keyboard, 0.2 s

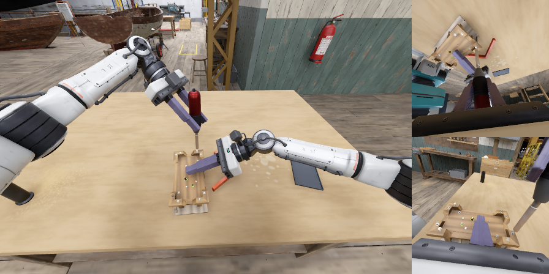R -55 429 292, -89 46 -8, -9 0 100, 0. L -21 285 369, 64 69 -34, 47 0 88, 36. Base. Camera 1276, 0 68 73, 100 0 0

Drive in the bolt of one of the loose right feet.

L> x36
